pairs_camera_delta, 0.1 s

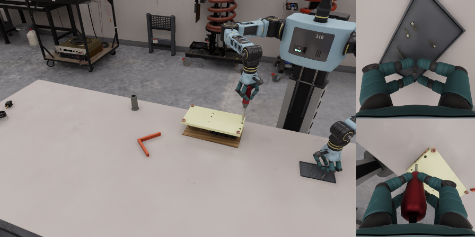R 333 -107 1288, 4 82 58, -91 27 -33, 7, tips 18 -13 128, 19 10 127, -19 11 128, -19 -12 128. L 677 233 1230, -2 81 58, -31 -56 77, 4, tips 19 10 109, 19 -10 109, -19 -10 109, -19 10 109. Base. Camera 929, 0 -81 -59

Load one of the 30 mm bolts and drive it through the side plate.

R: position x=+0 y=-1 z=-1 grip=-7 thumb thumb_x=-1 thumb_y=+5 thumb_z=-2 index index_x=+2 index_y=-10 index_z=-5 middle middle_x=+2 middle_y=-9 middle_z=-4 ring ring_x=+2 ring_y=+12 ring_z=-5 | L: position x=+0 y=+0 z=+0 grip=-1 thumb thumb_x=+0 thumb_y=+0 thumb_z=+0 index index_x=+0 index_y=+0 index_z=+0 middle middle_x=+0 middle_y=+0 middle_z=+0 ring ring_x=+0 ring_y=+1 ring_z=+0 | base forward=+0 left=+0 turn_left=+0.0
